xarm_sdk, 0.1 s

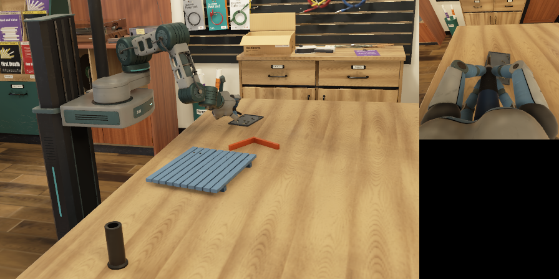R 452 278 841, 7 90 -43, 68 -36 -64, 24, tips 0 -22 155, 20 0 155, 0 22 155, -22 0 155. Base. Camera 994 -1666 1400, -30 90 -32, 95 30 -5
arm.set_servo_cartesian([451.5, 278.1, 841.0, -123.8, -39.7, 18.4])
arm.set_gripper_position(129)
arm.move_thumb(0.0, -21.7, 155.0)
arm.move_index(20.4, 0.0, 155.2)
arm.move_middle(0.0, 21.6, 155.4)
arm.move_ring(-21.8, 0.0, 155.4)
base.move(0.0, 0.0, 0.0)

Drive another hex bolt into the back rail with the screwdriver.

arm.set_servo_cartesian([450.6, 274.6, 835.1, -122.0, -40.0, 16.8])
arm.set_gripper_position(52)
arm.move_thumb(-1.0, -3.8, 145.3)
arm.move_index(-8.5, 1.0, 137.2)
arm.move_middle(-6.0, -11.4, 134.4)
arm.move_ring(13.2, 1.0, 132.3)
